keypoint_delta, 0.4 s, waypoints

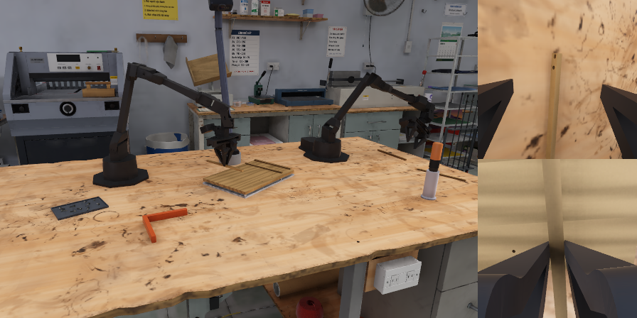R -51 395 1249, 0 100 0, -65 0 -76, 8. L 819 397 1583, -49 77 -41, -74 -62 -28, 60. Camera 1230, 0 29 96, 100 -1 0

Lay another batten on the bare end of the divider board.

R510504487494501494505500506 L500500500
